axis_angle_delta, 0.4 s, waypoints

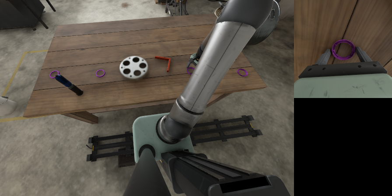R 453 -279 12, 0 0 -100, 89 45 0, 85. Base. Camera -9 142 633, 40 -5 -91, -13 -99 0

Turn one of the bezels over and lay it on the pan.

position: 0.0 0.0 -0.2; rotation: 0.62 0.41 -0.67 0.1; gripper: 7.9
